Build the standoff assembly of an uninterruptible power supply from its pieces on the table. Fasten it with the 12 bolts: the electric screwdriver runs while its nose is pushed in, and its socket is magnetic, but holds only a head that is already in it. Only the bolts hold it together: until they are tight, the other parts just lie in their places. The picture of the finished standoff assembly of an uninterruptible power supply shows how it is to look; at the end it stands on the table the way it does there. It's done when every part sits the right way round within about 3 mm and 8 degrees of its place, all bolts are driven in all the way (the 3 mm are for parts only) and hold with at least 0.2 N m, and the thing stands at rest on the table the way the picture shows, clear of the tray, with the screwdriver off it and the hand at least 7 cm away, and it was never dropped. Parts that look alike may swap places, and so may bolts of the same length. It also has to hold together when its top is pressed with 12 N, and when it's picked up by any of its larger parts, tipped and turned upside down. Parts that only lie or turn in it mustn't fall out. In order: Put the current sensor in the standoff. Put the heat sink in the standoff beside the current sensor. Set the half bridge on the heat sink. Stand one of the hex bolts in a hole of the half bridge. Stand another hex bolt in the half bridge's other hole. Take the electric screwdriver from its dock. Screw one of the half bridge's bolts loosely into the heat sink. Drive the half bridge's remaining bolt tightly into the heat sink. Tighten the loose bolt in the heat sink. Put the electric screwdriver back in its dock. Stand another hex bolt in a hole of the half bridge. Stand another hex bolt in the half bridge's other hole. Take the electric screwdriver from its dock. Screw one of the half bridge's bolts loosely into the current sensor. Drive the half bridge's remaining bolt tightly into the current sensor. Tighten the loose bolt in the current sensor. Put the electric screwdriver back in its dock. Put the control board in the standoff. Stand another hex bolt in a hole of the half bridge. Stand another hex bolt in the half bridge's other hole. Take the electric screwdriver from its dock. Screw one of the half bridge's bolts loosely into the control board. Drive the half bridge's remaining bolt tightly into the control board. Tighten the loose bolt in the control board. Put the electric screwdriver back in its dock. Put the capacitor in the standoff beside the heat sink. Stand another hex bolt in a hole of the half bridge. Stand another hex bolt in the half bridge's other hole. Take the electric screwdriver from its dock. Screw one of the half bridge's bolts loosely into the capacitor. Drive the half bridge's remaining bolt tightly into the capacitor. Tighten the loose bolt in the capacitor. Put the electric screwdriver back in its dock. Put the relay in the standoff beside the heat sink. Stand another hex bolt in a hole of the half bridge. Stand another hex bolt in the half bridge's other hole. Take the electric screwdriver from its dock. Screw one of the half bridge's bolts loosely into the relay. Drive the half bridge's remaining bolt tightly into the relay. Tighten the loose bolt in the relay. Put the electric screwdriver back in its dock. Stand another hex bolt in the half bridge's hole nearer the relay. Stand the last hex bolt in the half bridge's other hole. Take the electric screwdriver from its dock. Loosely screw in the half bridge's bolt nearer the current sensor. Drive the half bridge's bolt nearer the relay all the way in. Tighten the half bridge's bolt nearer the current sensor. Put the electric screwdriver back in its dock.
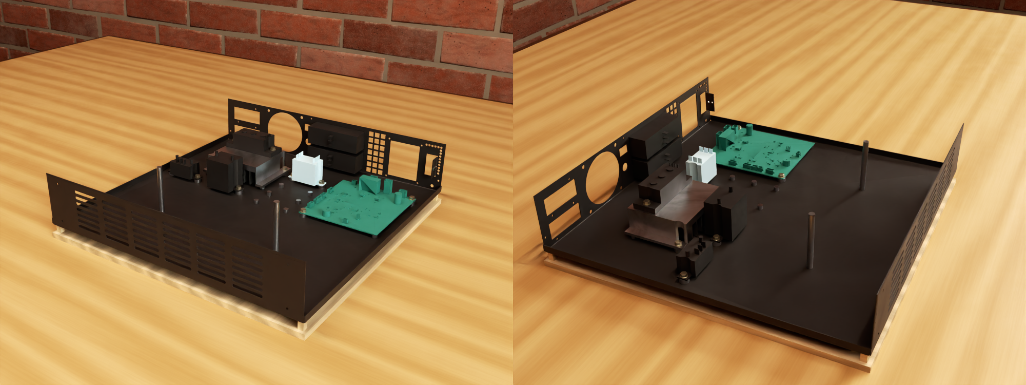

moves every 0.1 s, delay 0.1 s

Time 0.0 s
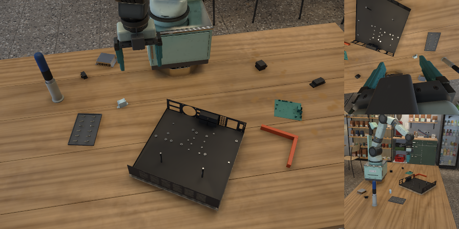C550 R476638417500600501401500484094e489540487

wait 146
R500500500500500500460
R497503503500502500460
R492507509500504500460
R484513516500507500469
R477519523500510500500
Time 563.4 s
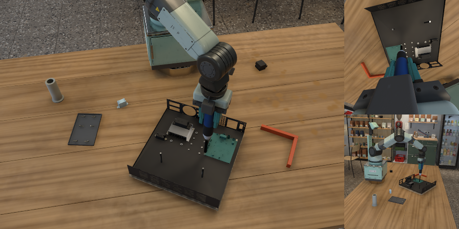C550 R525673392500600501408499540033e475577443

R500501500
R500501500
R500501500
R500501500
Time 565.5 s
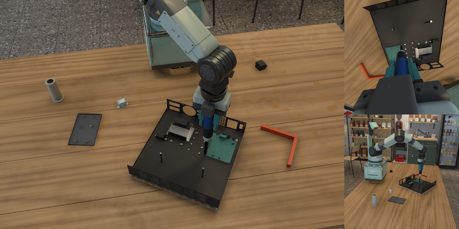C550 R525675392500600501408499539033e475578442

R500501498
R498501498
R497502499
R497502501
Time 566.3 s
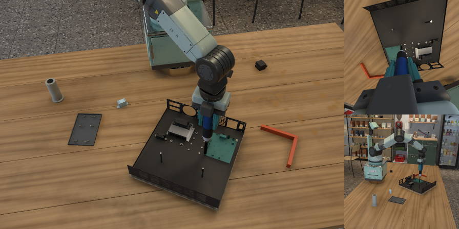C550 R525675392501600501408500540033e474577442

R502501502
R502501501
R502502499
R502502498
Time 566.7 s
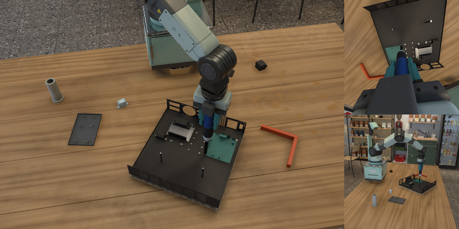C550 R526675392499600500408499540033e475577442

R501501498
R499501498
R498502498
R498502499
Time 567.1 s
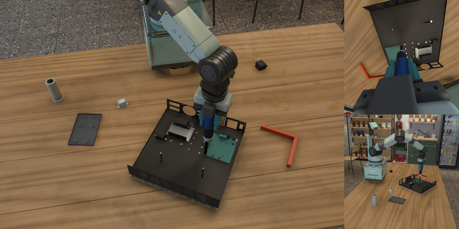C550 R526675391499600502408499539033e476578442

R499501501
hold
R500500501
hold
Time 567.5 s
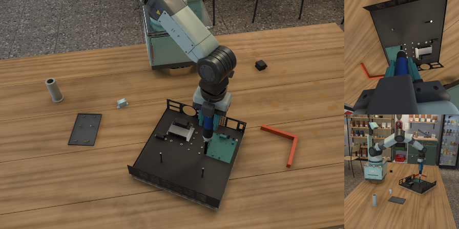C550 R525675392500600501408499539033e475577442

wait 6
R500501500
R500502501
R499502502
R500501502
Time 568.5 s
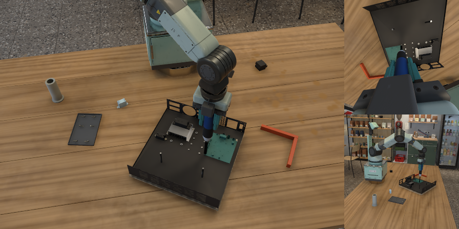C550 R525675392500600501408499540033e475577442

R501501501
R502502500
R502502499
R501501498
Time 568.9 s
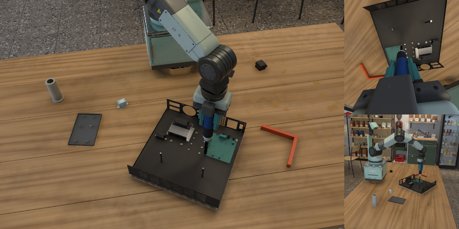C550 R526675392499600500408499540033e476577442

R500501497
R499502497
R497502498
R496501500
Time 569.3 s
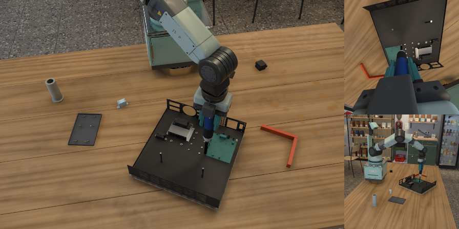C550 R526675391499600502408498539033e476578442

R497501501
R498501502
R499501503
R500501503
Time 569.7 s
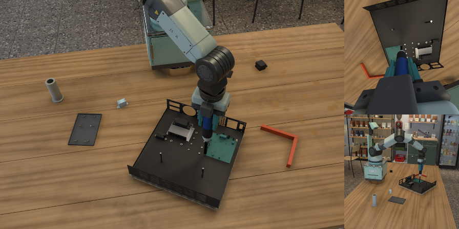C550 R525675392501600501408500539033e474577442

R502501503
R502501501
R503501500
R501502499
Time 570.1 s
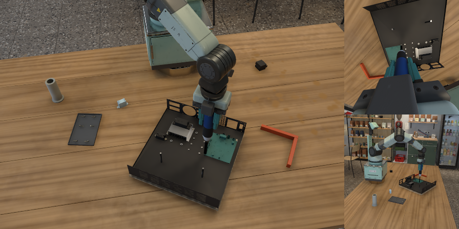C550 R525675392499600500408500539033e476576443

R499502499
R498501499
R499500500
R499500500
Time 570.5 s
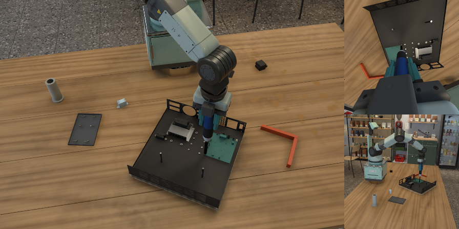C550 R525675392500600501408499539033e476577442

hold
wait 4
R500501500
R500502500
R500503500
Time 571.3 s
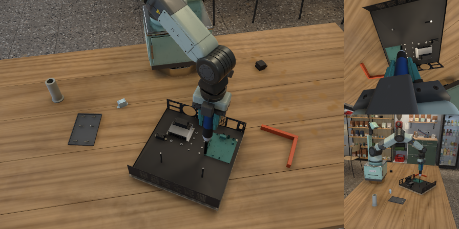C550 R525675392500600501408500539033e475577442

R500504500
hold
R500503500
hold
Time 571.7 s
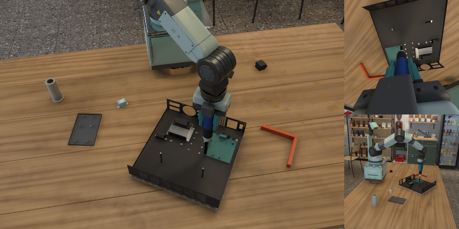C550 R525676392500600501408499539033e476577442

hold
hold
hold
hold
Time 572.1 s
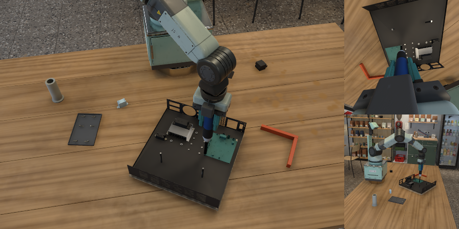C550 R525676392500600501408499539033e476577442

hold
hold
hold
R500500500
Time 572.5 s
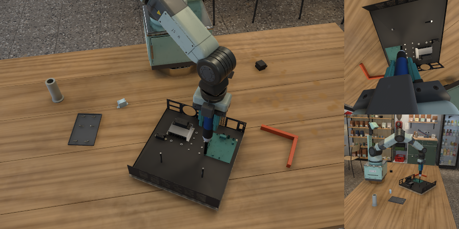C550 R525676392500600501408499539033e476577442

R500499500
Re497502500
R500500500
hold
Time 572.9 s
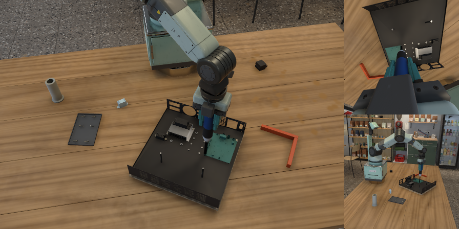C550 R525676392500600501408499540033e475577442

hold
R500500500
R500501500
R499503500
R499506500
R499506500
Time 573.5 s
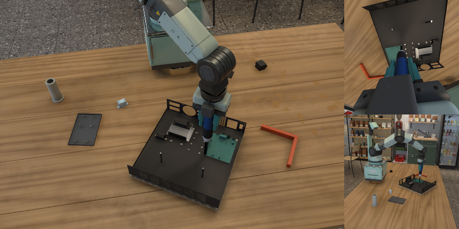C550 R525676392500600501408500539033e475578442

R500504500
hold
hold
hold
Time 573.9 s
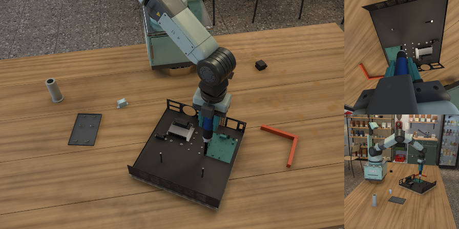C550 R525677392500600501408499539033e475578442

hold
hold
hold
R500504500
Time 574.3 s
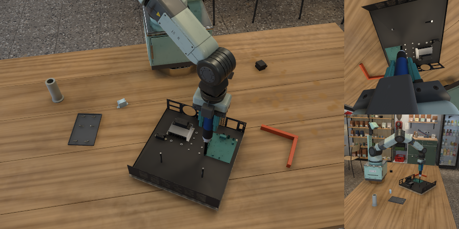C550 R525677392500600501408499539033e475578442

hold
hold
hold
hold
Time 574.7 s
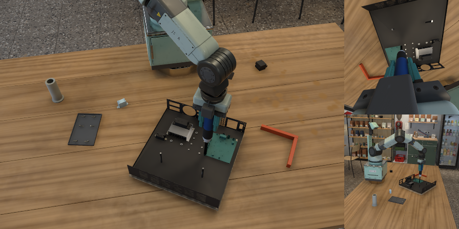C550 R525677392499600501408499539033e475578441

R499504501
hold
hold
R500503500
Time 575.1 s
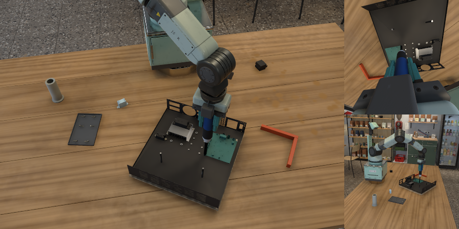C550 R525677392500600501408500539033e475578442

hold
hold
R499504500
hold
